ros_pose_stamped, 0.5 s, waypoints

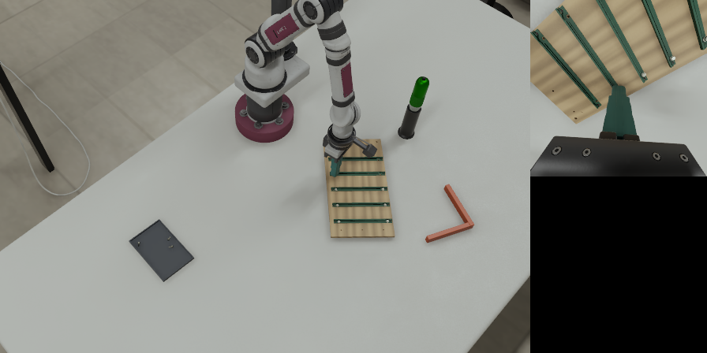R 279 -9 33, 0 0 -100, 14 -99 0, 0. Camera 769 -769 1345, -39 39 -83, 71 71 0
pose: {position: {x: 0.2790, y: -0.0094, z: 0.0333}, orientation: {x: -0.998, y: -0.070, z: -0.002, w: 0.001}}
gripper: {position: 0.0000}

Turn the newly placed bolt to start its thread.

pose: {position: {x: 0.2790, y: -0.0094, z: 0.0353}, orientation: {x: -0.939, y: -0.345, z: -0.005, w: -0.001}}
gripper: {position: 0.0002}
